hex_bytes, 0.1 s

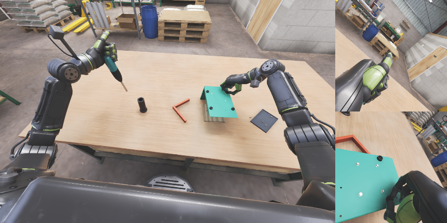R 343 482 484, 0 100 0, -74 0 68, 1, tips 18 36 106, 19 58 107, 7 45 63, -11 44 55, -22 42 51. L -185 237 492, 92 12 37, 38 -2 -93, 0, tips 55 -100 78, 23 -43 57, 5 -40 54, -11 -35 69, -28 -39 75. Base. Head 6 54. Camera 1359, 0 81 59, 100 0 0

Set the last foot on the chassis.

800800800800800800FFF7FF7E08077FF81A807800800800800800800800800800800800800800800800FFF800800800800800800800800800800800800800800800800800800800800
